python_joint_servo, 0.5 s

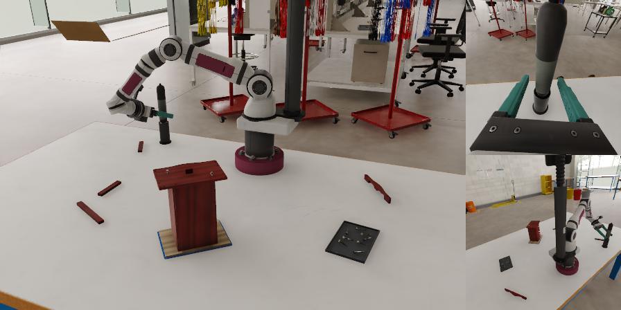R joints 71 62 77 -88 108 -70, -64 -420 117, -90 16 -40, 18 98 0, 60. Camera 1274 463 649, -83 -37 -41, -40 92 -2
arm.servo_j([1.247, 1.075, 1.349, -1.534, 1.889, -1.217])
arm.gripper.move(0.060)

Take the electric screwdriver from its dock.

arm.servo_j([1.268, 1.056, 1.392, -1.538, 1.848, -1.191])
